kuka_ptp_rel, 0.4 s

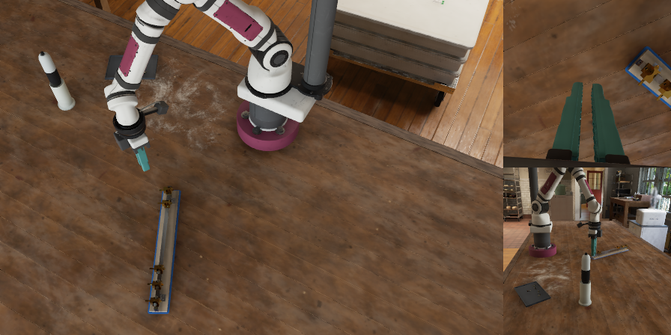R joints 34 31 118 -7 36 -16, 294 -192 824, 1 1 -100, 48 88 2, 10. Camera 763 382 1848, -48 -27 -84, -49 87 -1

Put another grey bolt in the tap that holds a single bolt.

PTP_REL {A1 14.81, A2 -1.52, A3 3.34, A4 0.02, A5 -2.28, A6 -24.98}
